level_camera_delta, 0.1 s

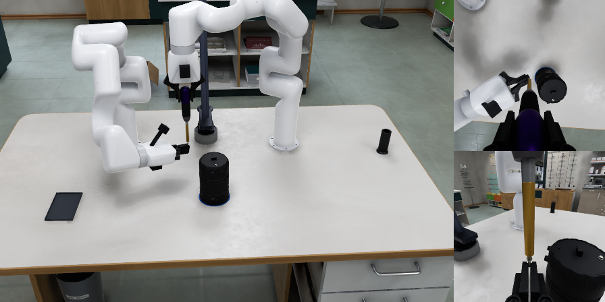R -153 934 1407, 82 18 54, 55 0 -83, 2. L -134 726 1423, 0 100 0, 99 0 15, 35. Camera 1119, 0 56 83, 100 0 0

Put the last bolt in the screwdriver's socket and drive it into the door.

R500500500500500500498 L500503500500500500465
